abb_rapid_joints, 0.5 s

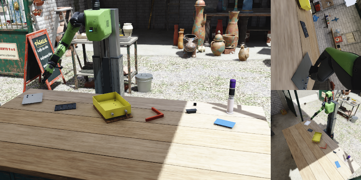R joints -29 40 117 -26 -7, 416 -331 869, 52 -42 -74, 78 59 21, 14, tips 15 26 125, 15 64 126, 6 45 63, -10 43 55. Torso joints 763. Base. Camera 2185 1025 1590, -88 -29 -37, -30 95 -3
MoveAbsJ [-29.3,39.8,117.1,-25.6,-7.2], vmax, fine, tool0;
g_MoveTo 13.5;
Set_thumb [15.3,26.0,124.7];
Set_index [15.4,64.3,125.9];
Set_middle [6.4,44.7,62.7];
Set_ring [-9.9,42.8,55.4];
Set_torso [762.9];
Set_base [0.0,0.0,0.0];

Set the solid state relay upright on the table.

MoveAbsJ [-26.9,37.3,118.4,-32.6,11.3], vmax, fine, tool0;
g_MoveTo 0.0;
Set_thumb [16.9,44.0,119.7];
Set_index [18.0,46.6,119.9];
Set_middle [6.3,44.8,62.6];
